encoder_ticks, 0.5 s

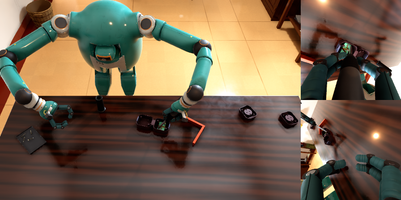R joints 77 68 -52 91 -63 63 -95, 551 -146 912, 5 69 -72, 60 -60 -53, 20, tips 0 -19 129, 12 18 131, -12 18 131. L joints 74 80 -50 81 -66 86 -63, 516 345 894, -8 -42 -90, 19 -90 40, 23, tips 0 21 145, 12 -17 146, -12 -22 146. Torso joints 424. Base. Camera 1258 241 1935, -64 1 -77, 0 100 1
2927,2822,1457,3082,1336,2761,962,20,0,-19,129,12,18,131,-12,18,131,2892,2957,1476,2971,1296,3024,1334,23,0,21,145,12,-17,146,-12,-22,146,424,0,0,2048

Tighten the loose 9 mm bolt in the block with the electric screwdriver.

2927,2822,1457,3083,1336,2760,962,20,0,-20,129,12,18,131,-12,19,131,2938,2974,1482,2998,1285,3068,1383,8,0,3,137,12,-4,141,-12,-7,141,424,0,0,2048
